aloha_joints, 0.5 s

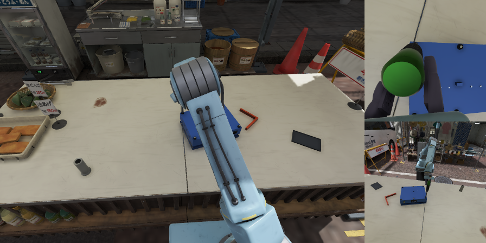R joints -27 47 -25 87 38 17 121, 747 127 255, 61 3 -79, 43 -85 30, 32. Torso joints 578. Base. Camera 22 181 806, 69 -4 -72, -6 -100 0
[-0.468, 0.818, -0.431, 1.511, 0.671, 0.305, 2.108, 0.45, 0.578, 0.000, 0.000, 0.000]

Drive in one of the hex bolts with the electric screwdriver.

[-0.470, 0.807, -0.428, 1.523, 0.679, 0.281, 2.107, 0.00, 0.578, 0.000, 0.000, 0.000]
